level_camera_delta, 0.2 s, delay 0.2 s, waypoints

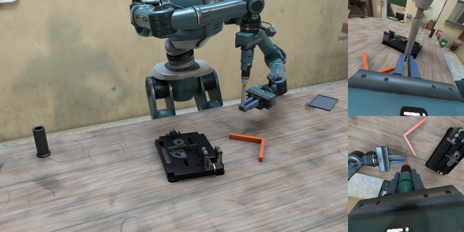R 257 379 1135, 1 100 -1, -61 -1 -79, 30. L 263 547 1140, -78 17 -60, -61 0 79, 11. Base. Camera 655, 0 45 89, 100 0 0

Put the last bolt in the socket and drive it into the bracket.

R498493500501500500470 L506495506500500501498 B500500500
